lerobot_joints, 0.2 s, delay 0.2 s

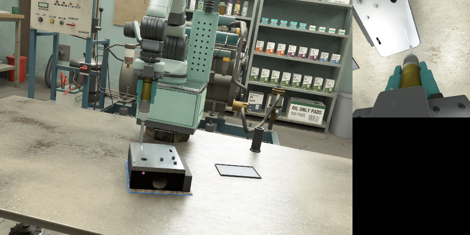R joints -2 22 -1 125 1 33 -12, 379 -18 233, 1 0 -100, 22 -98 0, 33. Camera 1536 284 501, -95 -16 -26, -20 97 14
{"j1.pos": -2.3, "j2.pos": 21.5, "j3.pos": -0.7, "j4.pos": 125.3, "j5.pos": 0.6, "j6.pos": 32.8, "j7.pos": -11.5, "grip.pos": 36}

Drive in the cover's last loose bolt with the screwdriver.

{"j1.pos": -2.2, "j2.pos": 21.7, "j3.pos": -0.7, "j4.pos": 125.2, "j5.pos": 0.6, "j6.pos": 33.1, "j7.pos": -11.5, "grip.pos": 0}
